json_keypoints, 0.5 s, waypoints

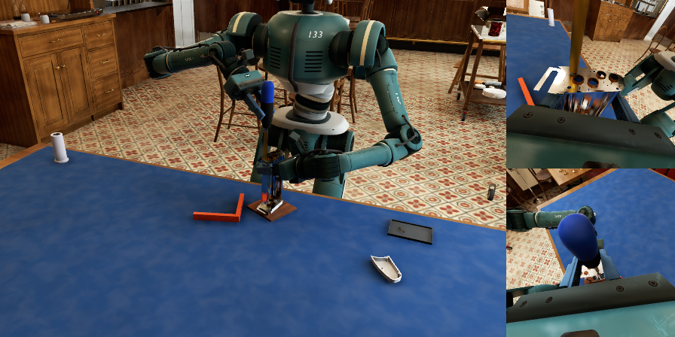R 432 34 305, 22 74 -64, 96 -27 2, 34. L 406 46 137, -38 -86 -34, -92 40 0, 75. Base. Camera 1423 457 670, -81 -37 -44, -42 91 1
{"right": {"points": [405.6, -54.6, 381.0, 406.2, 41.3, 303.9, 458.0, 26.8, 305.1]}, "left": {"points": [450.8, 149.0, 178.0, 362.4, 64.5, 137.0, 449.2, 26.7, 136.9]}, "base": [0.0, 0.0, 0.000]}

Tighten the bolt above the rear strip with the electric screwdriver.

{"right": {"points": [405.7, -54.2, 373.5, 422.3, 36.8, 296.3, 441.8, 31.3, 296.7]}, "left": {"points": [452.4, 148.2, 177.1, 364.2, 64.1, 136.1, 448.6, 26.4, 136.0]}, "base": [0.1, -0.1, 0.000]}
